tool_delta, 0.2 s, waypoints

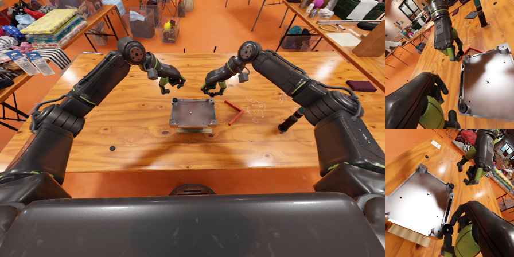R 92 437 454, 0 100 0, -99 0 15, 9, tips 18 30 106, 18 64 107, 6 45 63, -10 43 56, -22 42 51. L -86 404 444, 1 100 0, -86 0 -52, 22, tips 17 -21 106, 17 -73 107, 7 -44 74, -10 -41 65, -21 -39 60. Base. Head -1 58. Camera 599, 0 85 52, 100 0 0

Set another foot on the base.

R500500503500500500491t500506497i501494498m500500500r500500500l500500500 L500500500500500500499t500500500i500500500m500501500r500500499l500500500 B500500500
